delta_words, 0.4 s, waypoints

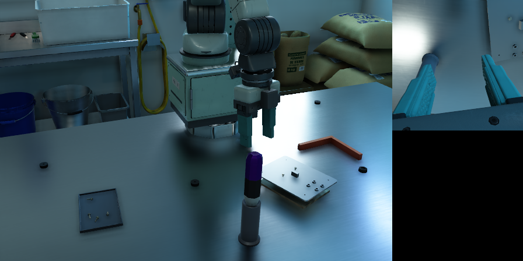R 135 411 799, 6 100 -6, 79 -1 61, 60. Camera 1364, 0 44 90, 100 1 0

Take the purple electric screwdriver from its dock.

R left 24 up 51 near 92 tipaway 5 cw 29 tipleft 2 close 1
